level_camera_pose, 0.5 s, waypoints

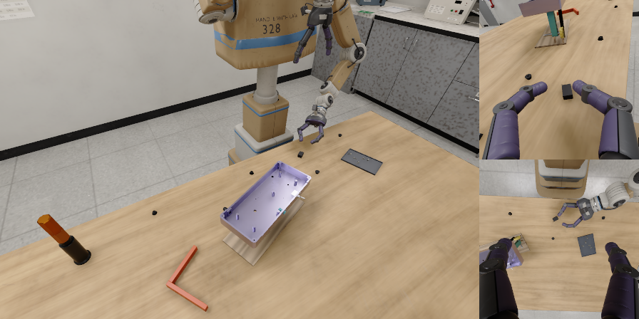R 253 296 861, -1 100 0, 87 0 49, 126, tips 0 -74 146, 0 74 147. L 289 650 831, -46 34 -82, -83 15 53, 34, tips 0 27 145, 0 -24 145. Base. Camera 717, -1 68 74, 100 2 0
R563574465499600500587500549126t500500500i500500500 L572663458454534418417515553034t500500500i500500500 B500500500

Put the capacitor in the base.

R563574465499600500587501549126 L569666458454531417412500548040t500502501i500496501
